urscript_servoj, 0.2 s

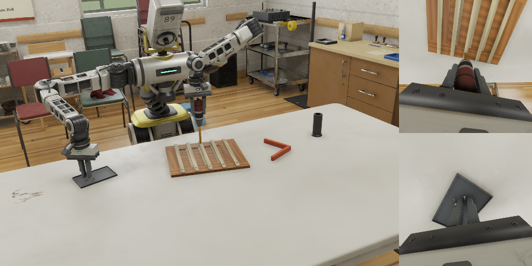R joints 68 86 -82 105 -95 78 51, 359 -440 24, 0 0 -100, -52 -85 0, 11. L joints 127 24 -112 125 -63 68 74, 298 58 166, 0 0 -100, -26 -97 -1, 36. Torso joints 316. Base. Camera 1744 -518 734, -85 34 -39, 39 92 -5
servoj([1.1892, 1.4992, -1.4241, 1.8379, -1.6544, 1.3550, 0.8917]) # right
rq_move(229) # right
servoj([2.2232, 0.4243, -1.9507, 2.1889, -1.1074, 1.1946, 1.2985]) # left
rq_move(172) # left
set_torso([0.316])
set_base([0.000, 0.000, 0.0000])

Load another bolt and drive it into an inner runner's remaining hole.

servoj([1.1812, 1.4958, -1.4287, 1.8345, -1.6597, 1.3430, 0.8929]) # right
servoj([2.2188, 0.4255, -1.9565, 2.1933, -1.1168, 1.1861, 1.3011]) # left
rq_move(255) # left
set_base([0.000, 0.000, -0.0002])
